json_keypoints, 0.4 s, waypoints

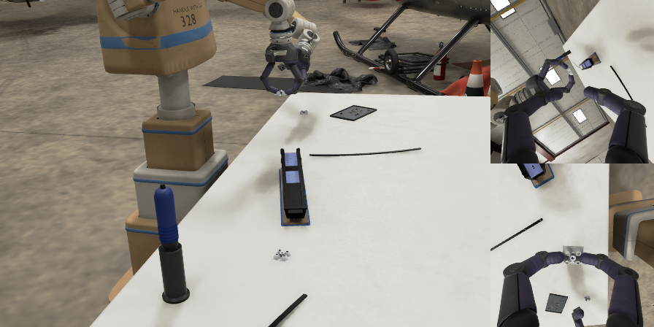R 398 -133 165, -1 0 -100, -98 21 1, 22, tips 0 -20 130, 0 19 130. L 395 8 191, -1 -97 -24, 45 21 -87, 30, tips 0 25 134, 0 -21 131. Base. Camera 761 -1589 558, -29 88 -37, 95 29 -6
{"right": {"points": [398.7, -133.0, 284.6, 418.7, -137.7, 164.5, 377.3, -128.7, 164.7], "thumb": [0.0, -20.0, 129.7], "index": [0.0, 19.0, 130.1]}, "left": {"points": [395.7, 124.7, 219.5, 405.8, 13.3, 169.3, 383.2, 2.9, 212.8], "thumb": [0.0, 25.4, 134.5], "index": [0.0, -21.3, 130.8]}, "base": [0.0, 0.0, 0.000]}

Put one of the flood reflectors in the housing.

{"right": {"points": [401.6, -129.3, 291.8, 420.8, -129.6, 171.7, 381.2, -129.3, 171.9], "thumb": [0.0, -18.9, 128.9], "index": [0.0, 17.6, 129.0]}, "left": {"points": [401.5, 69.1, 179.4, 401.9, -50.8, 165.0, 401.5, -51.0, 192.8], "thumb": [0.0, 20.3, 135.0], "index": [0.0, 0.8, 118.6]}, "base": [0.0, 0.1, 0.000]}
